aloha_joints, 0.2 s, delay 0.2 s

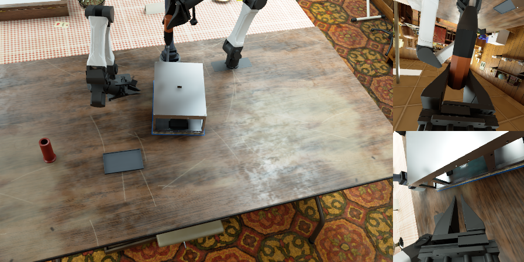R joints -16 -3 133 76 50 85, 242 -203 858, -17 71 -69, 89 -19 -41, 11. L joints 74 -16 90 36 90 0, 161 -66 1118, 25 -91 -34, 97 26 0, 34. Camera 1401 -410 2071, -58 25 -78, 29 95 9
[1.300, -0.285, 1.578, 0.629, 1.565, -0.005, 0.45, -0.273, -0.046, 2.326, 1.333, 0.879, 1.492, 0.15]

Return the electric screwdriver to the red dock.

[1.234, -0.308, 1.558, 0.667, 1.565, -0.007, 0.30, -0.243, -0.103, 2.251, 1.339, 0.876, 1.337, 0.15]
